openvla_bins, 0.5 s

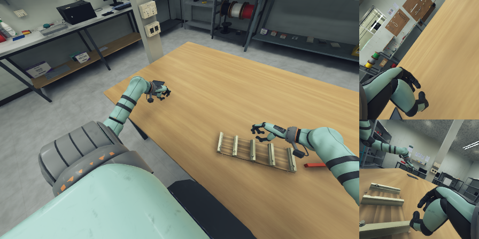R 339 73 567, -43 47 77, -51 -83 22, 4, tips 15 28 91, 15 52 92, 5 36 63. L -85 -132 755, 16 47 87, -77 61 -19, 4, tips 15 -28 90, 15 -51 92, 5 -36 62. Base. Head 43 48. Camera 582, -10 -58 -81

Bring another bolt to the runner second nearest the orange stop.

128 128 128 128 128 128 13 128 128 128 128 128 128 128 128 128 94 105 150 101 109 67 11 128 128 128 128 128 128 128 128 128 128 128 128 128 128
